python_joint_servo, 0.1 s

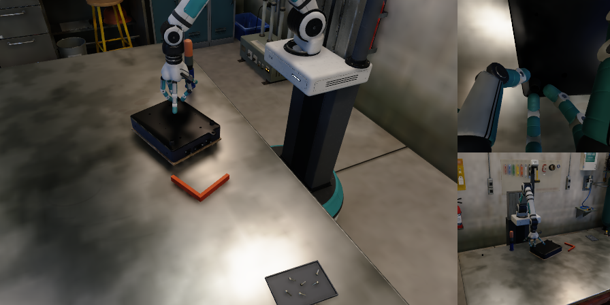R joints 9 31 109 0 40 32, 560 -75 79, 0 -1 -100, 76 -65 1, 27, tips 0 -21 147, 112 -36 129, 13 18 147, -13 18 147, -112 -36 130. Torso joints 623. Base. Camera 875 1030 773, -34 -68 -65, -91 42 2
arm.servo_j([0.150, 0.533, 1.904, 0.001, 0.703, 0.556])
arm.gripper.move(0.027)
arm.move_thumb(0.000, -0.021, 0.147)
arm.move_index(0.112, -0.036, 0.129)
arm.move_middle(0.013, 0.018, 0.147)
arm.move_ring(-0.013, 0.018, 0.147)
arm.move_little(-0.112, -0.036, 0.130)
torso.move(0.623)
base.move(0.000, 0.000, 0.000)

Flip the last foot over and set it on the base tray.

arm.servo_j([0.150, 0.528, 1.902, 0.000, 0.710, 0.557])
arm.move_index(0.113, -0.036, 0.129)
arm.move_ring(-0.013, 0.017, 0.147)
arm.move_little(-0.114, -0.037, 0.128)
